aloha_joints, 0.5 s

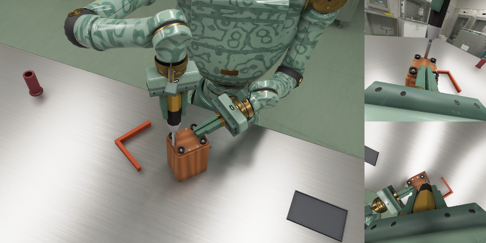R joints 100 31 -68 99 138 -135 95, 518 -129 285, 13 5 -99, 38 -92 1, 33. L joints 12 -5 -27 120 50 -63 166, 471 -70 157, 57 -79 -22, -81 -58 0, 3. Torso joints 259. Base. Camera 1066 -32 933, -62 -9 -78, -14 99 0
[0.216, -0.080, -0.467, 2.096, 0.874, -1.101, 2.900, 0.03, 1.745, 0.539, -1.183, 1.735, 2.405, -2.362, 1.660, 0.30, 0.259, 0.000, 0.000, 0.000]

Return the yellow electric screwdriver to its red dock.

[0.219, -0.085, -0.468, 2.092, 0.858, -1.155, 2.933, 0.06, 1.804, 0.536, -1.200, 1.707, 2.460, -2.371, 1.658, 0.01, 0.258, 0.000, 0.000, 0.000]
